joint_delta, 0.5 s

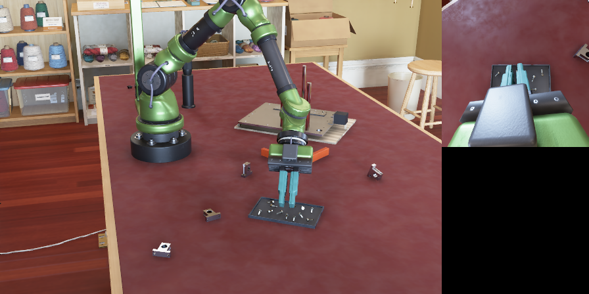R joints 30 42 -23 105 -69 35 112, 216 -454 43, -29 -65 -70, -92 40 0, 11. Camera -162 -1522 617, 20 91 -37, 98 -22 -1

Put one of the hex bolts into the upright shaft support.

R420568430512418488667500
